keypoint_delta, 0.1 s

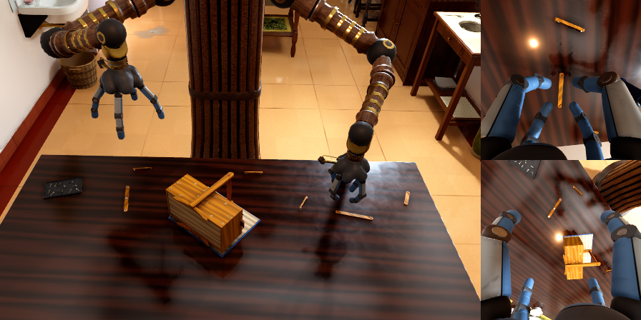R -360 782 1112, 0 100 0, 100 0 1, 195, tips 0 -110 179, 109 0 179, 0 109 179, -109 0 179. L 415 1099 1069, 0 100 0, -57 0 83, 63, tips 0 44 179, 39 0 179, 0 -39 179, -39 0 179. Base. Camera 1982, 1 66 75, 100 -2 0

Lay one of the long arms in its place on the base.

R500500500i500500500m500500500 L509525501530501458471500538t500478490i466500483m500534483r534500483 B500500500
